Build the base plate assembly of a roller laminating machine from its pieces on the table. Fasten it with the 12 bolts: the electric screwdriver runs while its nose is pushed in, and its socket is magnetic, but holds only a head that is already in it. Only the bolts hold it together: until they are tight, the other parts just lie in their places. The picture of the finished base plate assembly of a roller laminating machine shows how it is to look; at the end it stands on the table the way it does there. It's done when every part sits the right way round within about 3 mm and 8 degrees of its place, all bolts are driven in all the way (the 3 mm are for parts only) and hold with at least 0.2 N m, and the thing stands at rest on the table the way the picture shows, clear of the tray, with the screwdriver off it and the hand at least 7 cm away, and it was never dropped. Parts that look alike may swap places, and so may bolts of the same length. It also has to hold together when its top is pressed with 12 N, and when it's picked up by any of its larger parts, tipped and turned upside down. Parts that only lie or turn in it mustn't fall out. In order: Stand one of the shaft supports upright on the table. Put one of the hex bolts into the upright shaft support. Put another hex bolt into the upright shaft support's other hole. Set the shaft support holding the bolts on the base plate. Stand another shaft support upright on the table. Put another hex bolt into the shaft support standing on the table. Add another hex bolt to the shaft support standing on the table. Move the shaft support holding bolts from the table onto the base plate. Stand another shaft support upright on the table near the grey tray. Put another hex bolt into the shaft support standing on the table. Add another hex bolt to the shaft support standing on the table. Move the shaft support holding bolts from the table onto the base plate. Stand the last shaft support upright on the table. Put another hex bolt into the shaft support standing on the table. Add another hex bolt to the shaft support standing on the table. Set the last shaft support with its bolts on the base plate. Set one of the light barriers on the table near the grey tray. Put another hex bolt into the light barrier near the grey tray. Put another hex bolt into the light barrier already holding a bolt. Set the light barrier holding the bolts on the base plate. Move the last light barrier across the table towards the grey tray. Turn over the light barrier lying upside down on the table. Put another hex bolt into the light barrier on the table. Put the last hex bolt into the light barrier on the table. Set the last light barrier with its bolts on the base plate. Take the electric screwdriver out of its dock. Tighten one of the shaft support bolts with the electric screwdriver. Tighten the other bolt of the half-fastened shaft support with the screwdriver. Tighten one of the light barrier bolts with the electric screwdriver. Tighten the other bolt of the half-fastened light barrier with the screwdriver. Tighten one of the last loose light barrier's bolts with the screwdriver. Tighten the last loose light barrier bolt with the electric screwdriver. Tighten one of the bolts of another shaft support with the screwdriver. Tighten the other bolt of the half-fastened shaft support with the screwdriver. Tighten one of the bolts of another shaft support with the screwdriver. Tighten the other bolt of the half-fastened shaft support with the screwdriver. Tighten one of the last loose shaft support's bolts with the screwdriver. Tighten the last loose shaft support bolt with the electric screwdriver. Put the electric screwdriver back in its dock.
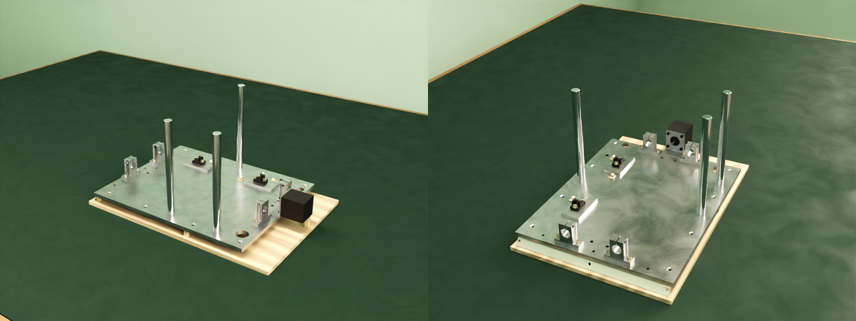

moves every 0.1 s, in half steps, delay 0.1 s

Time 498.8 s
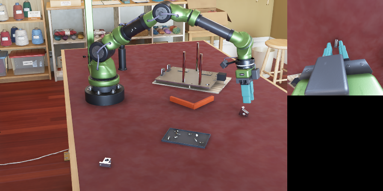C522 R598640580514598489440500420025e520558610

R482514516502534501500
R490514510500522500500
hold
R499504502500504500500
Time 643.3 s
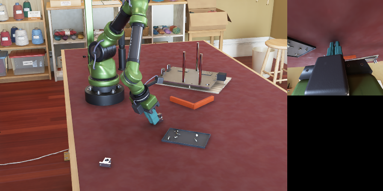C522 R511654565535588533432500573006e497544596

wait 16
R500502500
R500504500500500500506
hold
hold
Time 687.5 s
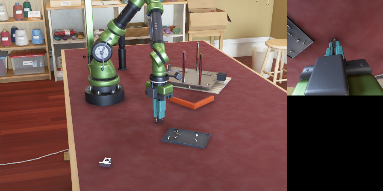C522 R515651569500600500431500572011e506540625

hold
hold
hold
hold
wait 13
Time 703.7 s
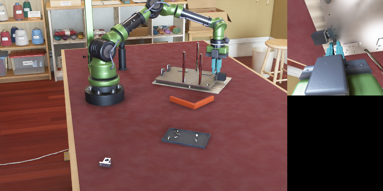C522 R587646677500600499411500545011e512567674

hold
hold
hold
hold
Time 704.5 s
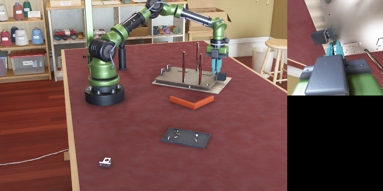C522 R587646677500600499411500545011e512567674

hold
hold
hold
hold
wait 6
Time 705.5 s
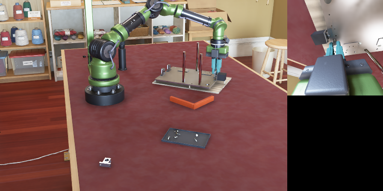C522 R587646677500600499411500545011e512567674

hold
hold
hold
hold
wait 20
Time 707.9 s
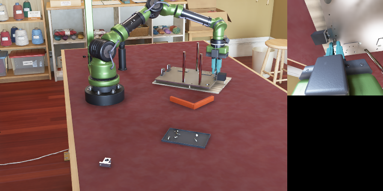C522 R587646677500600499411500545011e512567674

R500500500500500500515
R500500500500500500509
hold
hold
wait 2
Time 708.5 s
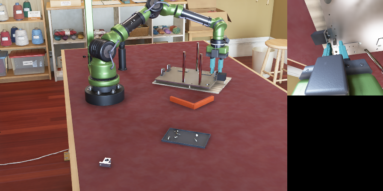C522 R587646677500600499411500545020e512567674

hold
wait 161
R500496500
R500490500
R500480500
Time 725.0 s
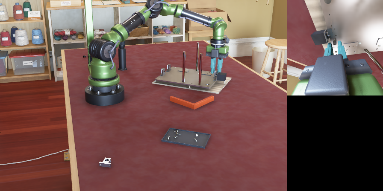C522 R587644677500600499411500545020e512567673

R500470497500502500518
R499458494
R500452484501504498500
R497448466502510494500
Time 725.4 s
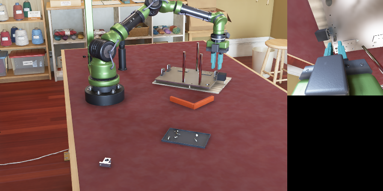C522 R587636676501600500412501547026e511563672

R495452447502516491500
R494458428504522488500
R494466412506526487500
R493474404505528484500
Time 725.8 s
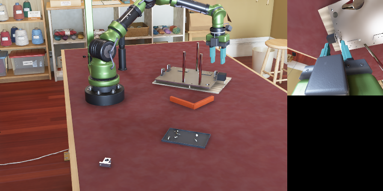C522 R586627661509600502420506560038e505553668

R493482398507530482500e477466481
R492486396508530481500
R493490394506530479500
R493492394508530478500
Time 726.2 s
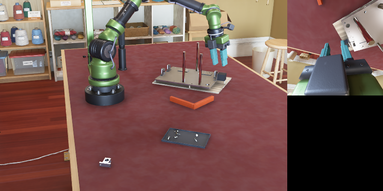C522 R584624639524597504436513576038e501546663

R492494396508528478500
R491494397506528479500
R490496399506530479500
R485498398506530479500
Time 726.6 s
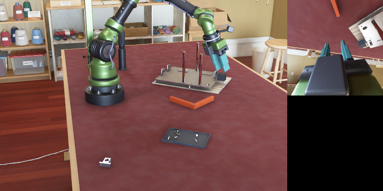C522 R582623615542591502460516590038e499541655

R481498394506530479500
R476500393506530479500
R475502395505530481500e503490458
R473504398505530481500
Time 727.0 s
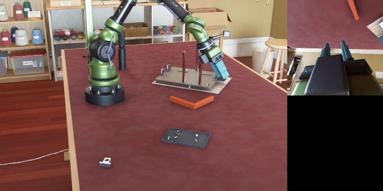C522 R578623595553585497480516597038e499537645

R468504399504532480500
R463502403504532480500
R459502402504532483500e505498463
R455502404504534483500
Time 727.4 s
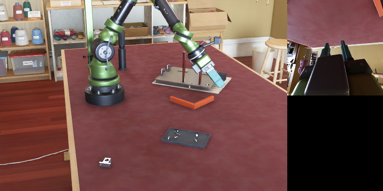C522 R570624574563577486505514599038e499536636

R451506406504534483500
R451510408503534484500
R448512409503536484500
R442512409503536484500
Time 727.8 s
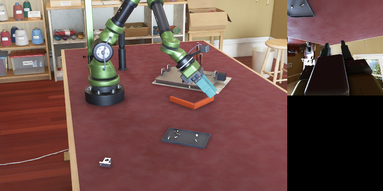C522 R560626554566569471532509594038e502538628

R437510407501536486500
R434510410500538487500
R429510416502540488500
R424512422503540490500e518520468
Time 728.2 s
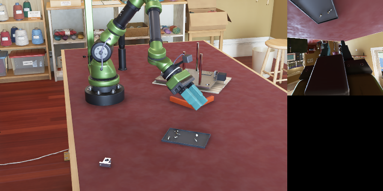C522 R543628533561563452560502580038e505541620

R420512424503540490500
R417512427502542491500
R415512430504544493500
R411514435504546495500
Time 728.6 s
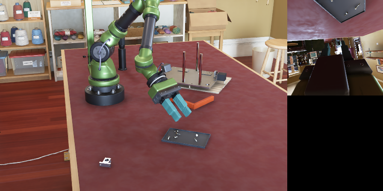C522 R525631517548561436582496557038e508545612

R409516441504548495500
R404518450504548498500
R400520458506548499500
R398524463507550501500
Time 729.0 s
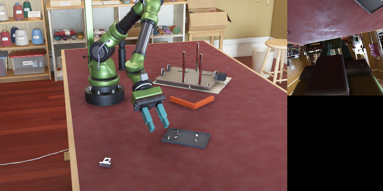C522 R507634508527562427595493529038e510548606

R398528471507552504500
R397534481509554505500
R401534489511552506500
R410532496511546506500
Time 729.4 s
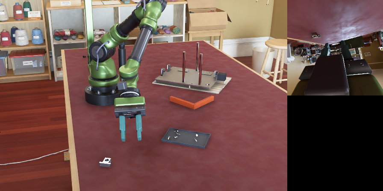C522 R486641503496568426599495491038e511552600

R426526499508536506500
R449520502506526505500
R471512504505516504500
R489504504
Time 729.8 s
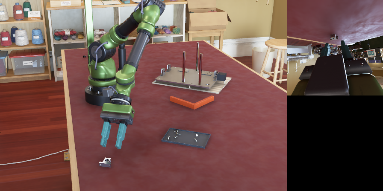C522 R474646503479571432596500470038e509554595

R497500500
hold
hold
R500500500
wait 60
R500502497500500500494
R499508492
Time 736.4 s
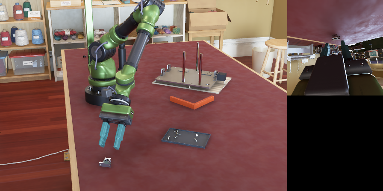C522 R473646503479571432595500470038e509554595

R499516486500496500500
R495524481500494500504
R493526477500494500500
R495524478
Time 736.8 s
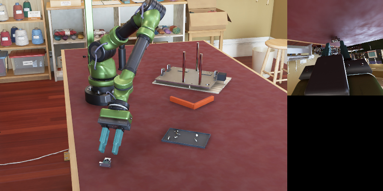C522 R473650499481571432596500473032e510558590

R495518483
R496510489
R498506493500498500500
hold
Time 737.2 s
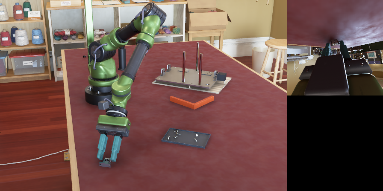C522 R472653496482571432597500474032e510561587

hold
R500498500500500500477
hold
R500500500
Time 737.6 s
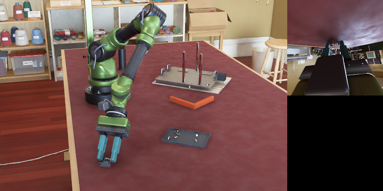C522 R472653496482571432597500475019e510561587

hold
hold
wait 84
R500498500
R500494500
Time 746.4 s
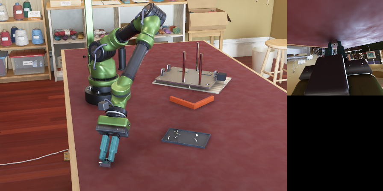C522 R472653496482571432597500475017e510561587

R503486500
R507478498
R517472498500494497500
R533468501501486496500
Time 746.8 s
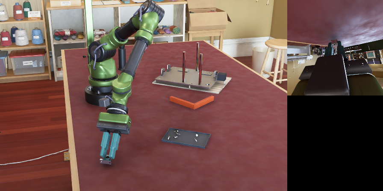C522 R474649496484571431597499476017e507557589

R556468504502480494500
R579472508504474493500
R595476510503468490500
R603480517506464487500
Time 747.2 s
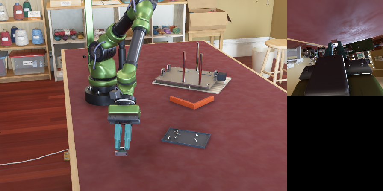C522 R492642498503573432600493498017e501548593

R605482523509464486500
R604484533510466488500e455468505
R600486542513466490500e477478512
R595490551518466491500e502490520
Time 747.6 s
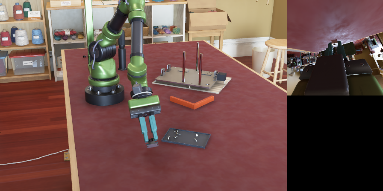C522 R514639506526577442596484522017e492541595

R588494564522468495500
R579498574527470499500
R568500584530470501500
R555500591533470507500
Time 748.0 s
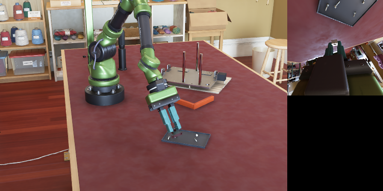C522 R528638520536585462590478537017e495540600

R544502598535472511500
R532504603537474518500
R522504606539474522500
R512508608540472527500
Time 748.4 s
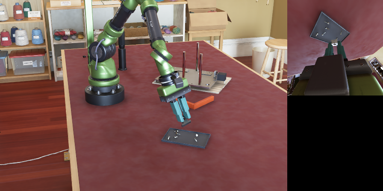C522 R535639542530595493584477549017e499540606

R502512608540472533500
R491514606538474539500
R479514599537474543500
R469514591536472545500
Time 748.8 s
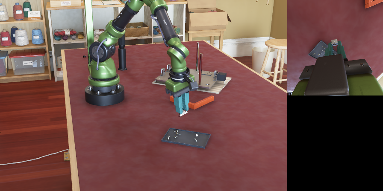C522 R533641566496596526578486561017e504543609

R463516583535472546500
R457520576530470548500
R455524564526470547500
R459530554523474542500
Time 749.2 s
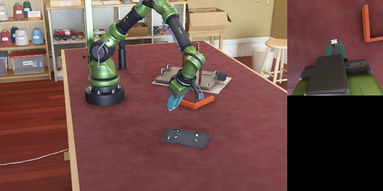C522 R525645580462584540568496574017e513551609

R466532539518480532500
R475532524512486523500
R487526513507492513500
R495518506
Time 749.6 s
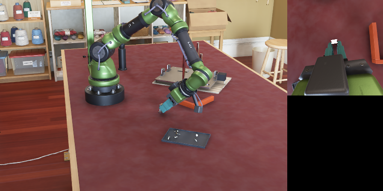C522 R519651585443571542559500581017e520559609

R499510502
hold
hold
hold
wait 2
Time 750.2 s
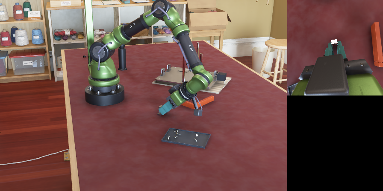C522 R519653586443570542559500581017e520559609

hold
hold
R500502500500500500514
hold
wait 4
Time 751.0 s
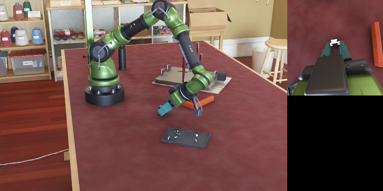C522 R519653586443571542559500581031e520560609

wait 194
R500498500
R501494498
R503490497
R507484495
R511478496501500498480
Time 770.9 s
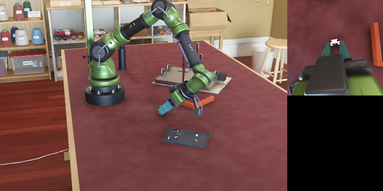C522 R520650585443571542559500581031e520559609

R522470502501506493500
R535464511503512487500
R555462521506522477500
R570464531509530466500
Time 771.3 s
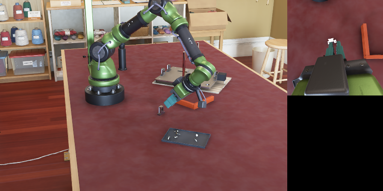C522 R527644587454575548566492575011e516554609

R588468538512538460500
R599474540514542457500
R606476535515546456500
R608476529515548456500
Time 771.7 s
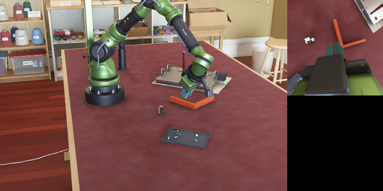C522 R550637596501577564579460547011e510548608

R610476517517548457500
R607478505516550459500
R602480493514552460500
R598482482516552461500
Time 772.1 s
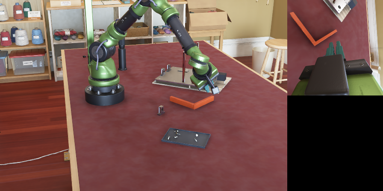C522 R570633597540565565575436517011e507547605

R590482465516554464500
R584484450514556467500
R575486437514558470500
R565488427514560473500
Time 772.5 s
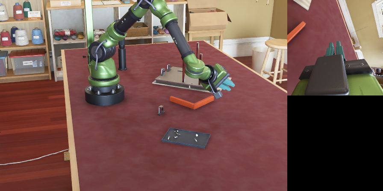C522 R590629586580541544554419477011e508549601

R550490417516560477500
R536496411516562480500
R521498404517562483500
R508498398517562485500
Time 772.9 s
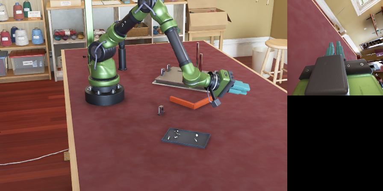C522 R597627570596527512529417452011e508551598

R493502398519562490500
R480504398520564491500
R467506401522562492500
R456508405525562495500
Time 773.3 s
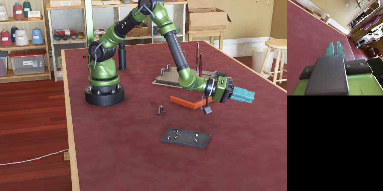C522 R592627545592521467493427432011e508552597

R446510412527560496500
R438512421528560494500
R428516431531558494500
R424518441532558495500
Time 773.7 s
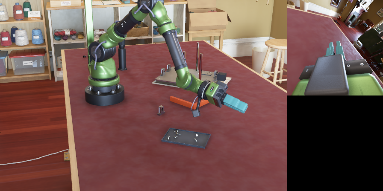C522 R581630531575527439463441428011e508550598

R421518454535556495500
R420520466536554493500
R420522478538552492500
R424526489540550489500
